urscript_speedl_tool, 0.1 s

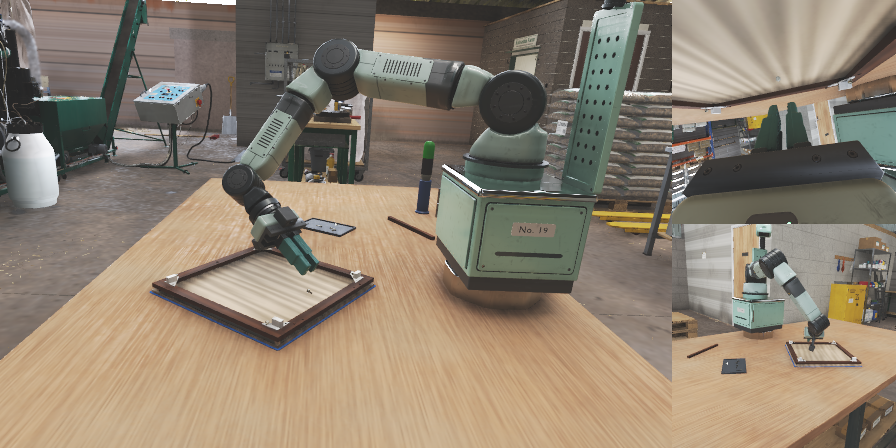R -37 334 821, 64 54 -55, 65 0 76, 13. Camera 396, 2 29 96, 100 -5 0

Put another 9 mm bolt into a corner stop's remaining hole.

speedl(in_tool([0.004, -0.003, 0.000, 0.00, 0.00, 0.00]), a=5)
rq_move(221)
